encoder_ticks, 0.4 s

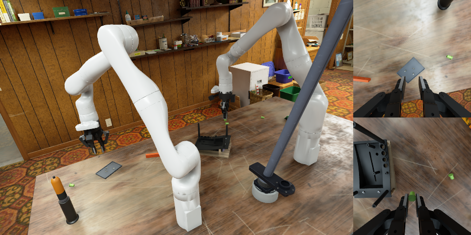R joints 24 27 2 103 -4 51 21, 450 -154 150, -3 2 -100, 65 -76 -4, 15. L joints -22 31 10 91 -6 59 49, 485 559 174, 0 0 -100, 26 96 0, 28. Camera -446 567 708, 82 -37 -44, -45 -89 -9
2327,2357,2076,3218,2005,2630,2284,15,1801,2399,2165,3085,1978,2715,2607,28

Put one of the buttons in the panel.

2438,2405,2057,3170,2012,2625,2172,0,1767,2494,2244,3009,1903,2709,2395,27
